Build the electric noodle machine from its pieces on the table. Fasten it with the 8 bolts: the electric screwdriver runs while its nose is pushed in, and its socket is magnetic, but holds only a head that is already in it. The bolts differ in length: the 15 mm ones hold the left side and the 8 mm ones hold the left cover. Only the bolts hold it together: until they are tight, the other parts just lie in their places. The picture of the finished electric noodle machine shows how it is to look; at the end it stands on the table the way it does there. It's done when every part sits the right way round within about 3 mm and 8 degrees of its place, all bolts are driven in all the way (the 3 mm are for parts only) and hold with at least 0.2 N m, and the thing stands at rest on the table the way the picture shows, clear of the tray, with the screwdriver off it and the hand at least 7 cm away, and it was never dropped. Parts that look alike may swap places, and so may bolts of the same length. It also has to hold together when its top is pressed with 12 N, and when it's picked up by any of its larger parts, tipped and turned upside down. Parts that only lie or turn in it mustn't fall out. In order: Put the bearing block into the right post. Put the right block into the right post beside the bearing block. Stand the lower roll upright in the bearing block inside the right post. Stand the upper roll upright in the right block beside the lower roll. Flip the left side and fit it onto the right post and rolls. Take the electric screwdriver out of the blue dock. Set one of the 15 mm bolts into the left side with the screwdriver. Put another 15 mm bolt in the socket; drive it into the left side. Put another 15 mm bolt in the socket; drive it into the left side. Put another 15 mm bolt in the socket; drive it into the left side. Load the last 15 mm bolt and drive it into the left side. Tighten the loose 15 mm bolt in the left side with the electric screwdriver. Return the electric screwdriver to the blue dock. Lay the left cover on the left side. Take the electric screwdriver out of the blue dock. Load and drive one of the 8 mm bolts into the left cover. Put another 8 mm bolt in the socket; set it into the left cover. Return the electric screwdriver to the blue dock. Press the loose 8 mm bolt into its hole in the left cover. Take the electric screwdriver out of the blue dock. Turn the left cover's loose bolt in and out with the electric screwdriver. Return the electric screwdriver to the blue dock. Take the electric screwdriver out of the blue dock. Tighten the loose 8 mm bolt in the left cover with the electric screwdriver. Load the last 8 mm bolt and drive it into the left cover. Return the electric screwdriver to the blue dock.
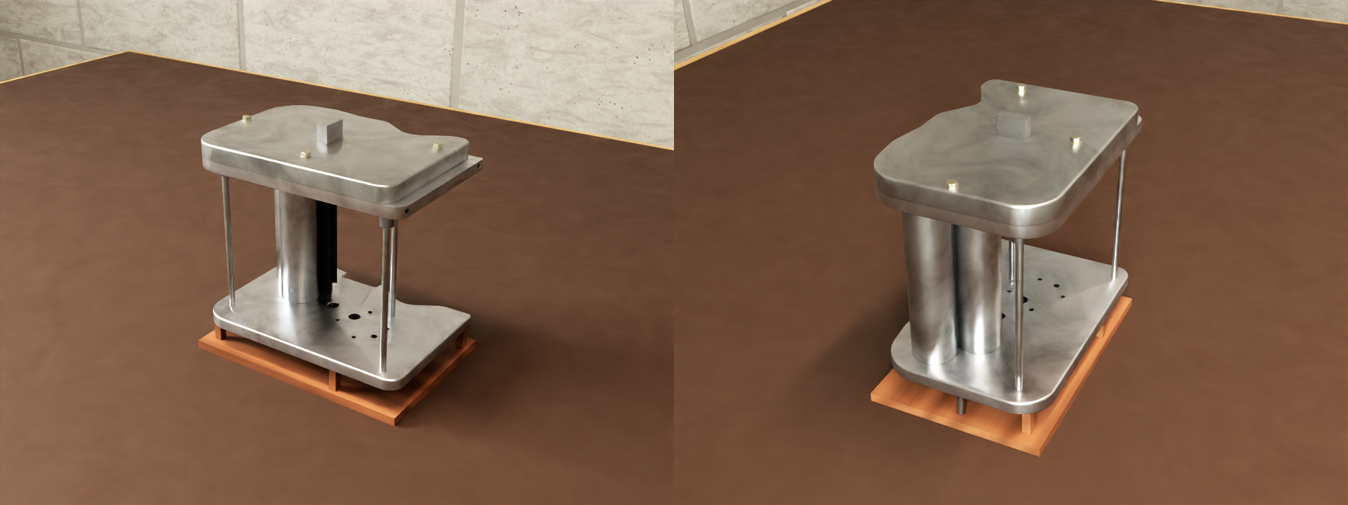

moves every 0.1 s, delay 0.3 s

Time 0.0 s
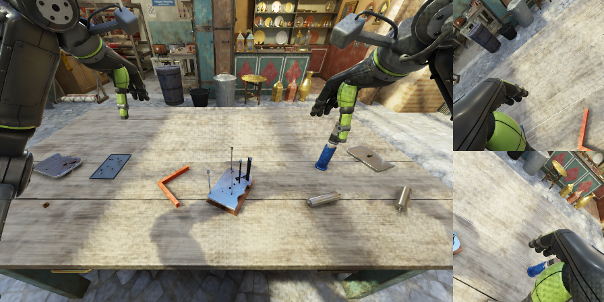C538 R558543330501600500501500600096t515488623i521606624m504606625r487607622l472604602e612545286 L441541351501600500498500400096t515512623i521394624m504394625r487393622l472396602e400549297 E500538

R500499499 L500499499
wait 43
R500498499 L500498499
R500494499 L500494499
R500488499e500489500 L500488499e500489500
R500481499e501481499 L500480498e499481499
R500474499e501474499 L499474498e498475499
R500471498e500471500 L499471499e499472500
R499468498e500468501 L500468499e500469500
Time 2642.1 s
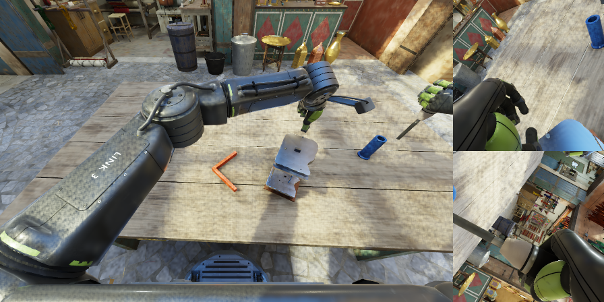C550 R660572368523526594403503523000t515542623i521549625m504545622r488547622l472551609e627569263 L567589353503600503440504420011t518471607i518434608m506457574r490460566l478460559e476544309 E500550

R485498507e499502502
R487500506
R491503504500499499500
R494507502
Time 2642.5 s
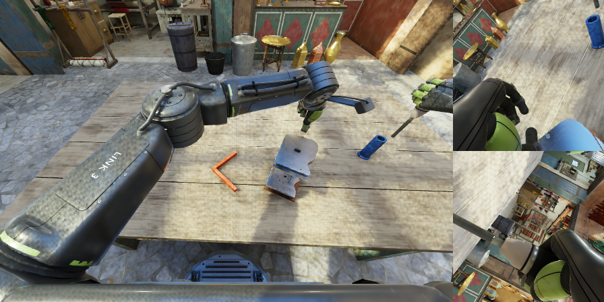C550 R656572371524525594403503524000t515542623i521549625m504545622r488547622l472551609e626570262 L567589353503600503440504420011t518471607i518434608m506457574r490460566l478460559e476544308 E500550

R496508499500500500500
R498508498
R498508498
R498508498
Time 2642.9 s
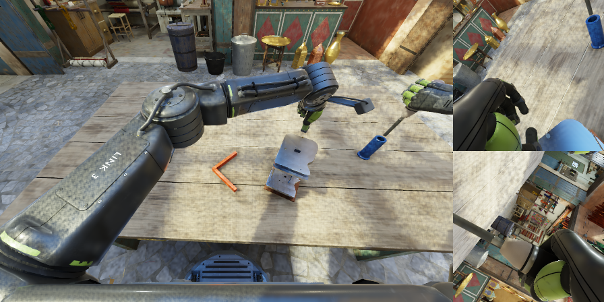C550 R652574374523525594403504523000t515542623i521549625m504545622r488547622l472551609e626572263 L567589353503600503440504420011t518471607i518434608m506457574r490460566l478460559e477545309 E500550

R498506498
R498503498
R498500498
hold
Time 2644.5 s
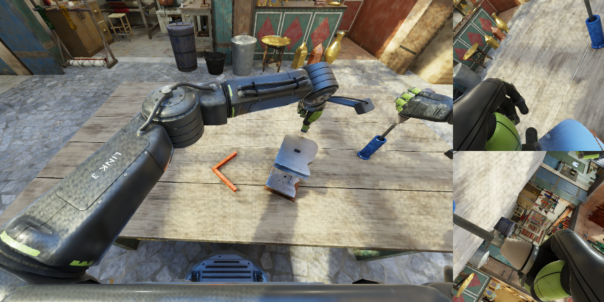C550 R652580374524524594403503524000t515542623i521549625m504545622r488547622l472551609e625575262 L567589353503600503440504420011t518471607i518434608m506457574r490460566l478460559e476544308 E500550

R498519499
R497522499e496508502
R497523499
R498519499
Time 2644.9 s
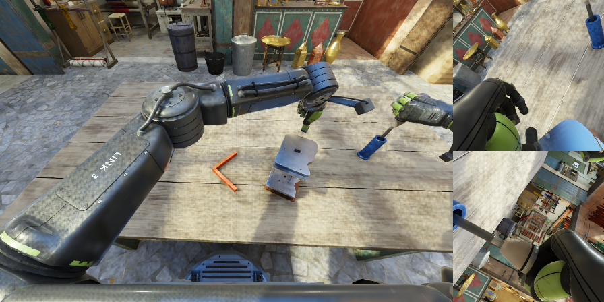C550 R652585374524525594403503524000t515542623i521549625m504545622r488547622l472551609e624577262 L567589353503600503440504420011t518471607i518434608m506457574r490460566l478460559e477544309 E500550

R498513498
R498508498
R499503498
hold
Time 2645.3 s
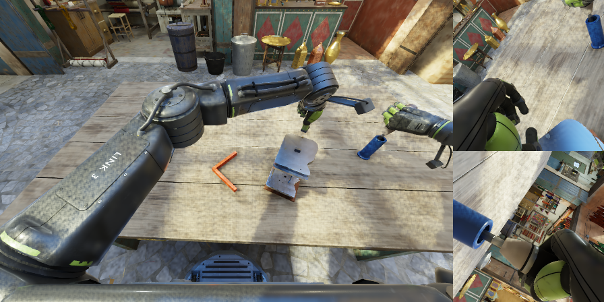C550 R652595374524524594403503524000t515542623i521549625m504545622r488547622l472551609e623581263 L567589353503600503440504420011t518471607i518434608m506457574r490460566l478460559e477544308 E500550

hold
hold
hold
hold
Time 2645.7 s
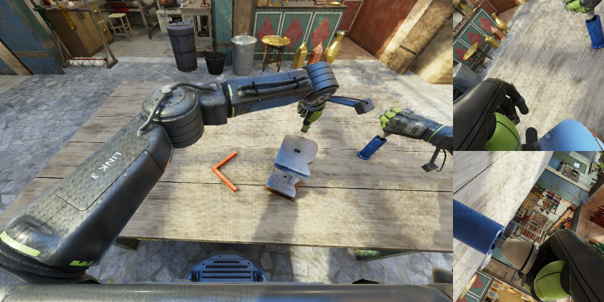C550 R652598374524524594403503524000t515542623i521549625m504545622r488547622l472551609e622582263 L567589353503600503440504420011t518471607i518434608m506457574r490460566l478460559e477544308 E500550

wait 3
R498499498
R498501498
R498503498
R498503497
R499503497
R499503497
R499503498
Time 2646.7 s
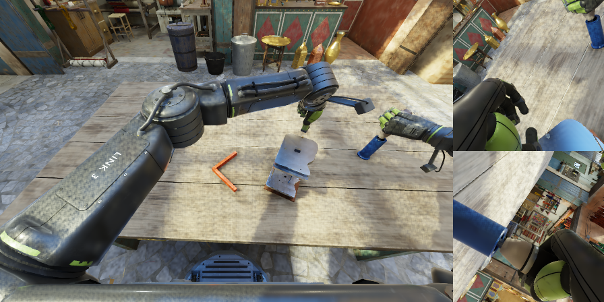C550 R652599374524524594403503524000t515542623i521549625m504545622r488547622l472551609e622582263 L567589353503600503440504420011t518471607i518434608m506457574r490460566l478460559e477544309 E500550

R498502498
R498500498
Rt509524489
R498499499
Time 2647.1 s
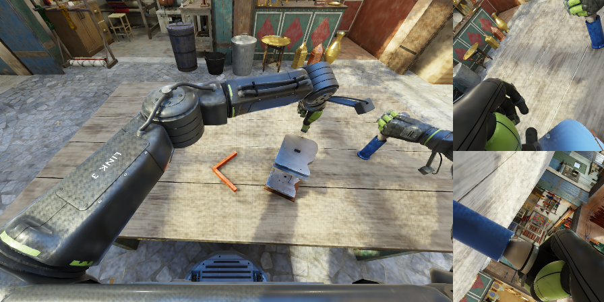C550 R652602374524524594403503523000t515542623i521548625m504545622r488547622l472551609e621583263 L567589353503600503440504420011t518471607i518434608m506457574r490460566l478460559e477544308 E500550

hold
hold
hold
hold
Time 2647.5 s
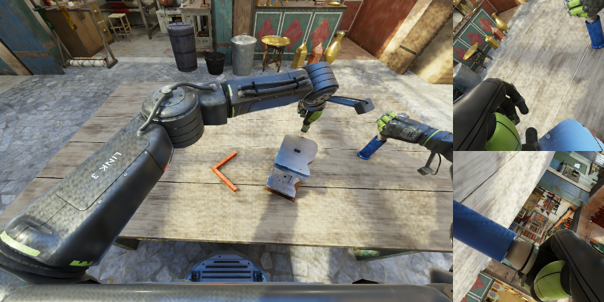C550 R652602373523525594403504523000t515542623i521548625m504545622r488547622l472551609e621584263 L567589353503600503440504420011t518471607i518434608m506457574r490460566l478460559e476544309 E500550

hold
Rt508523490i497476487
Rt504511496i498487494
Rt500499500i500500499m500501500
Rt499497500i499502500m500503500r500503500l500502500
Rt499496500i497505500m500505500r500505500l500503500
Rt499488501i499514501m499517504r500515501l499519501
Rt499472501i499525501m499526504r499531502l501527500
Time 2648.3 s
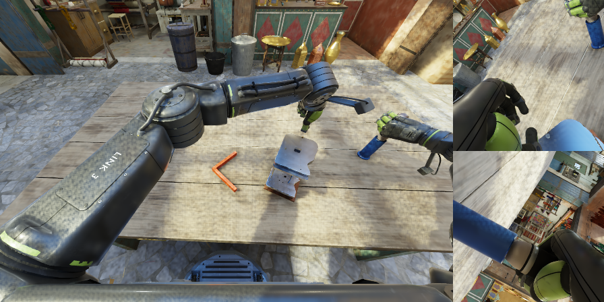C550 R652603374523525594403504523000t516541623i525548625m504545621r488547622l472551609e621583264 L567589353503600503440504420011t518471607i518434608m506457574r490460566l478460559e476544309 E500550

Rt500461500i499531501m500537503r500532500l500530500
Rt500475500l501521499
Rt500490500i500515499r501511499
Rt501500500m500506499r500507499l501503500
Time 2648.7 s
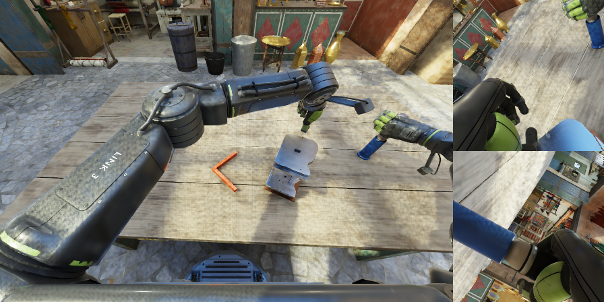C550 R650604371524525594403503524031t515521624i522569626m503566625r487570624l472574610e619585261 L565590352503600503440504420011t518471607i518434608m506457574r490460566l478460559e475546308 E500550

Rt500501501m500502500l500502499
Rt500501500l500502499
hold
hold
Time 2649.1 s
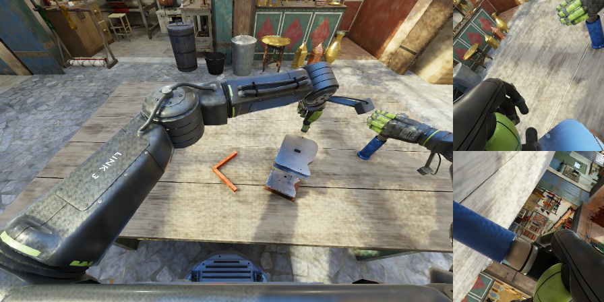C550 R651604371525525594403503524069t515504624i521588625m504588625r488587622l473589609e619585261 L565590352503600503439504421011t518471607i518434608m506457574r490460566l478460559e475546308 E500550

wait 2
R499496499
R499491499
R499484498
R498476498
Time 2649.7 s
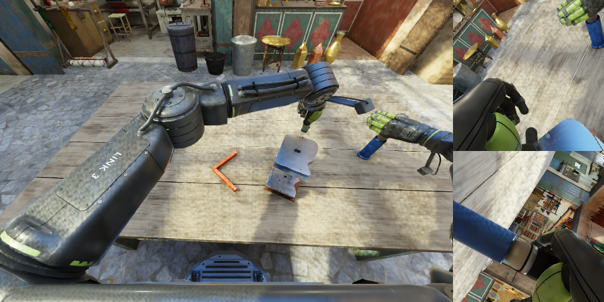C550 R651604371525525594403503524070t515505624i521589625m504589625r488590621l474588609e619585261 L565590352503600503439504421011t518471607i518434608m506457574r490460566l478460559e475546308 E500550

R498469498e507488497
R498465499
R498463498
R497463497
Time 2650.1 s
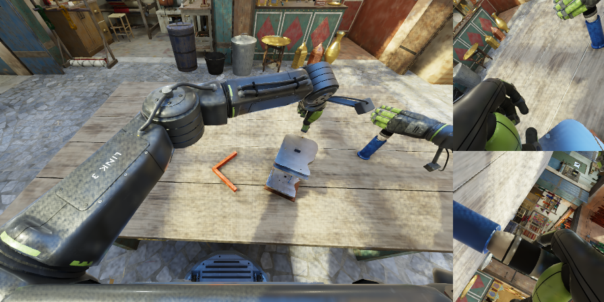C550 R651595371525525594403504525070t515505624i521589625m504589625r488590621l474588609e621581260 L565590352503600503439504421011t518471607i518434608m506457574r490460566l478460559e475546308 E500550

R498466497
R498470498
R498476499e502489502
R499483499
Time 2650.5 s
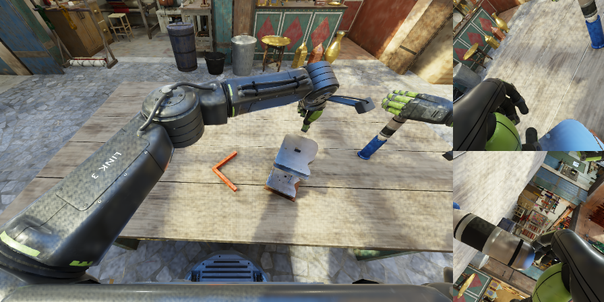C550 R650581371525525594403504525070t515505624i521589625m504589625r488590621l474588609e623577259 L565590352503600503440504420011t518471607i518434608m506457574r490460566l478460559e475546308 E500550

R499490498
R499496498
hold
hold
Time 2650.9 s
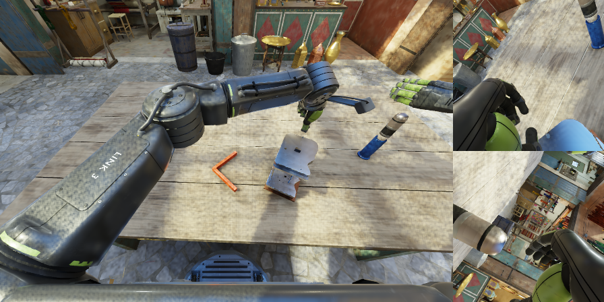C550 R650573371525525594403503525070t515505624i521589625m504589625r488590621l474588609e624572259 L565590352503600503440504420011t518471607i518434608m506457574r490460566l478460559e475546308 E500550

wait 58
Rt500499500i500501500
Rt500496500i499505500m500490498r500495500l499503499
Rt500491500i497511500m501470484r500473492l501487502
Rt500486499i495511499m501460465r502454470l505461491
Rt500487498i495510498m502468456r502459452l506451466
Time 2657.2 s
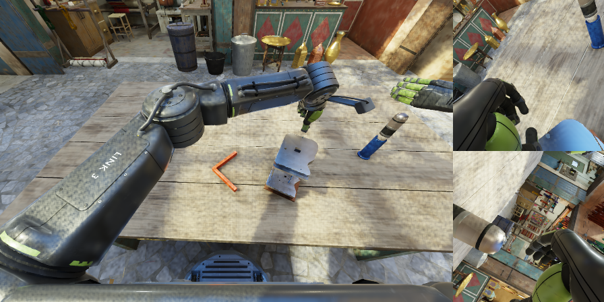C550 R650573371525525594403503524070t515504624i521589625m504589625r488589621l474588610e624572259 L565590352503600503439504421011t518471607i518434608m506457574r490460566l478460559e475546308 E500550

Rt500492499i497506499m501484466r502479458l503469451
Rm501495483r501495477
Rl499503483
Rr500500498
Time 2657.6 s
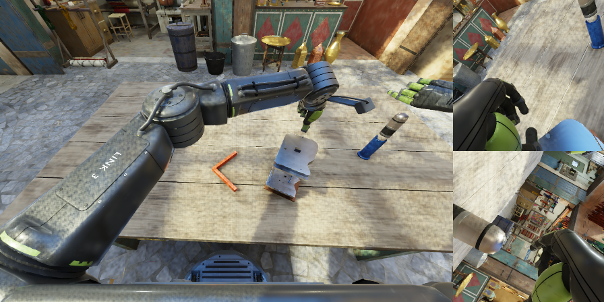C550 R650573371525525594403503524070t515490623i516603624m505546585r490541583l479539589e624572259 L565590352503600503439504421011t518471607i518434608m506457574r490460566l478460559e475546308 E500550

Rr500501496l501500496
Rr500501497
Rr500500498
hold
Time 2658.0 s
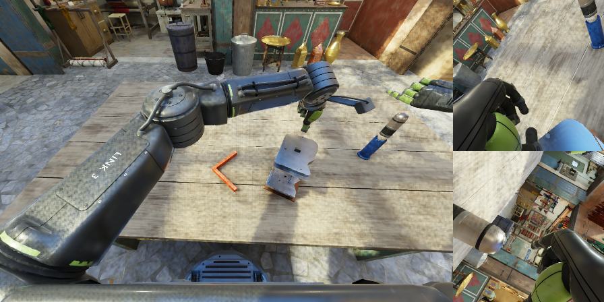C550 R650573371525525594403503524071t515488623i516605624m506543575r490540569l478539562e624572259 L565590352503600503439504421011t518471607i518434608m506457574r490460566l478460559e475546308 E500550

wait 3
Rt500508501i500492501 L499498499
R496498498500502501500t500517501i500484501 L498496500500501498500
R493498498498503502500i500484501 L497494502501501496500
R487498496496506504500t500513500i500487500 L496491505502503493500
R481499495495508506500t500514500i500487500 L496488507502505491500
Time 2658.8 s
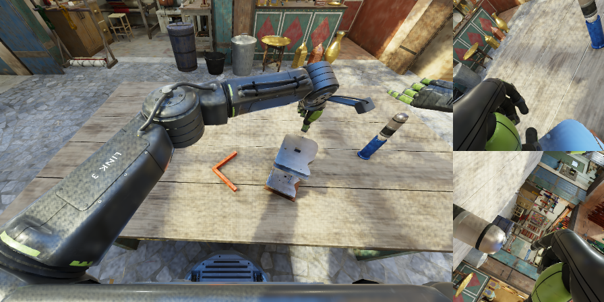C550 R650573371525525594403503525064t515492624i516600625m506543575r490540566l479539559e624572259 L565590352503600503439505421011t518471607i518434608m506457574r490460566l478460559e475546308 E500550

R477500493493511507500t500515500i500487500 L495485510503506488500
R475501493492513508500t500513500i500488500 L495483511503506485500e478505508
R473502493492513509500t500510500i500488500 L495483511504507484500
R472503494492513510500t500508500i500489500 L496485511504507485500e480506505
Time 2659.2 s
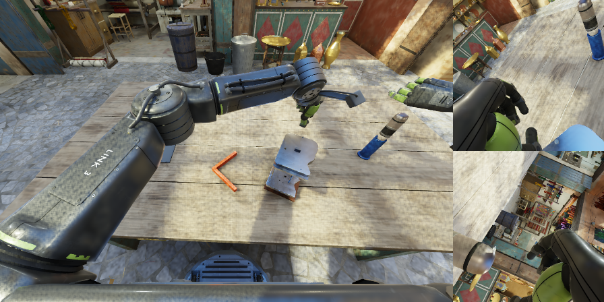C550 R646572372531533589406498533036t515511624i516581625m506543575r490540566l479539559e629570255 L566585356514599505437513424011t518471607i518434608m506457574r490460566l478460559e471545311 E500550

R472505494491513510500t500508500i499496500e503488495 L496496511504507485500e482510504
R473502495492513510500t500502500i499496500 L496503512504507484500
R473507495491513510500t500503500 L494519512503507485500
R475499496492513509500i500496499m500500499 L495522511503507484500
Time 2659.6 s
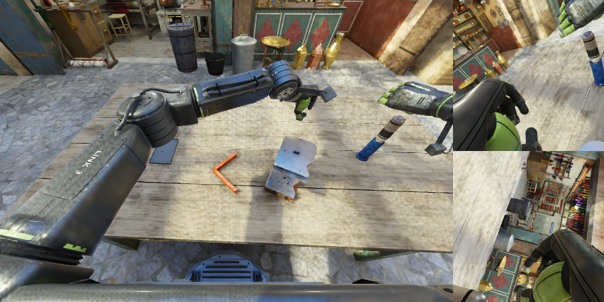C550 R635579365543548577415492552016t515524624i516567625m506543575r490540566l479539559e631563242 L565583358537593508434532432011t518471607i518434608m506457574r490460566l478460559e460552311 E500550

R477502496493512509500t501510498i502490497m500500498r500501498l500500498 L496527510503507486500
R481501496494511508500t501516495i502484495m500500497r500500497l500500497 L498524509503506488500
R482501496494510507500t501513496i502488496m500500497r500500497l501500497 L499521508503505490500
R479501495493510507500t499494502i499508503m500500502r500500502l500500502 L499522508503504490500
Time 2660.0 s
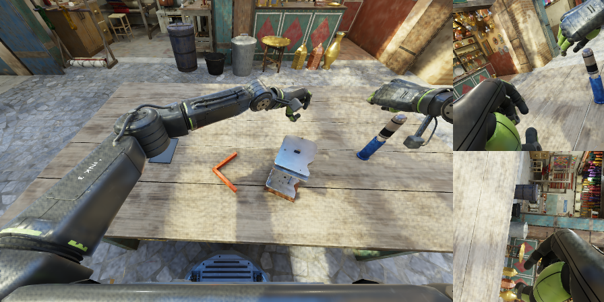C550 R624579365548563561428489569010t515528624i515563625m506543574r490540566l479539559e630562246 L564589365557582507436549441011t518471607i518434608m506457574r490460566l478460559e453561314 E500550

R477501495492511508500m500500502r500500502l500500502 L498523509503504490500e519544483
R475502495492513509500i498511503m500500502e492512523 L497521506503504492500
R473503495492514509500l500500501 L497514503503503494500
R474501495492514509500 L498505500502502496500
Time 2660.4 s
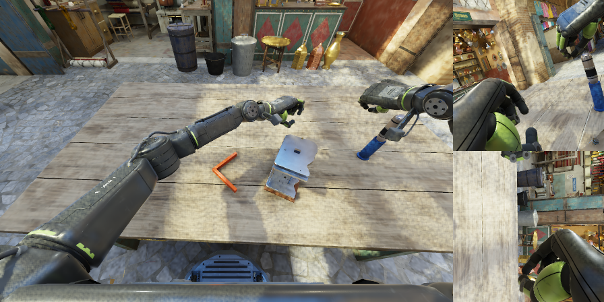C550 R615581363549575545443489581004t515533624i516560625m506543574r490540565l479539559e627568254 L564600370571571505442562448011t518471607i518434608m506457574r490460566l478460559e457582308 E500550

R473504493491513509500
R474503493491513509500
R474503492491513509500
R474503493491513509500
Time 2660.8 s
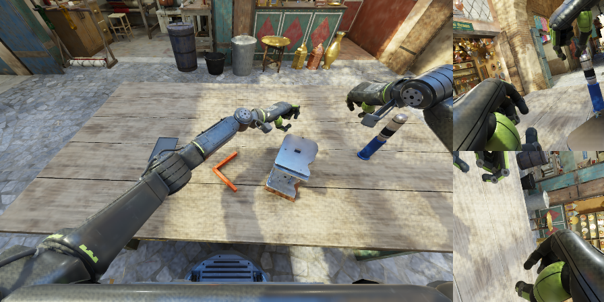C550 R605582360545585527459492591009t515529625i515564625m506543574r490540566l478539559e624570261 L564603371575566504444566451011t518471607i518434608m506457574r490460566l478460559e461587305 E500550

R474503495491513509500
R475503495492513509500
R476503494492514509500
R476503494491514509500
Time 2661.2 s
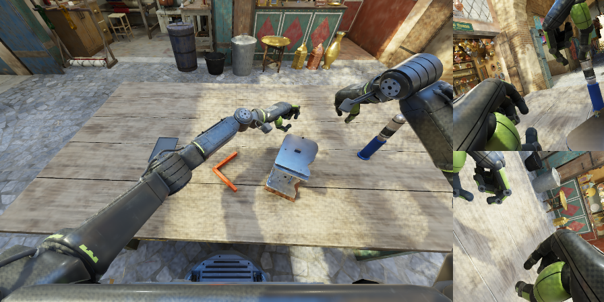C550 R594585357537593508478500598009t515529625i515564625m506543574r490540566l478539560e619573272 L564603371575566504444566451011t518471607i518434608m506457574r490460566l478460559e462587304 E500550

R476503494491513509500
R476503494491513509500e487499517
R476504494491513509500e491494514
R475504495492513509500e492493512
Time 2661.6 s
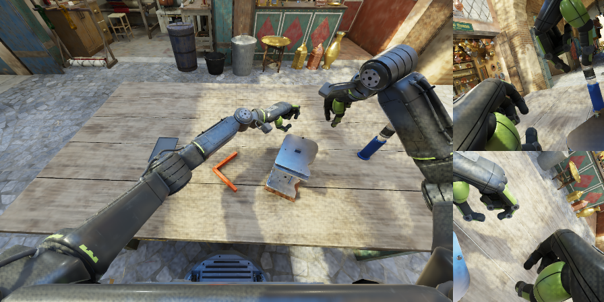C550 R583587354523597490498511599009t515529625i515564625m506543574r490540566l478539560e612575281 L564603371575566504444566451011t518471607i518434608m506457574r490460566l478460559e462587304 E500550

R475505495492513509500e491494511
R477505494492512508500e493494509
R481503494493511507500e496493506
R486501496495508506500
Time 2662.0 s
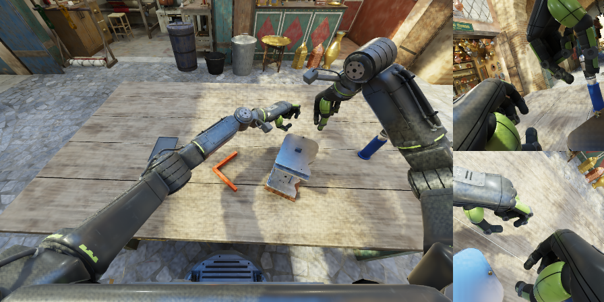C550 R571589351504596473516526595009t515529625i515564625m506543574r490540566l478539560e607573289 L564602371575566504444566451011t518471607i518434608m506457574r490460566l478460559e462587305 E500550

R491500498497505504500e499495503
R495500498
hold
R499498499500500500500
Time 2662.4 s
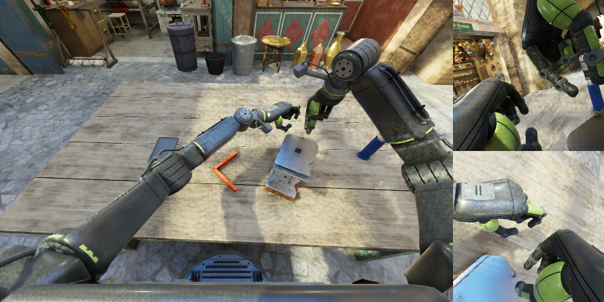C550 R565591350492594466525535590009t515529625i515564625m506543574r490540566l478539560e605571290 L564603371575566504444566451011t518471607i518434608m506457574r490460566l478460559e462587304 E500550

hold
hold
hold
hold
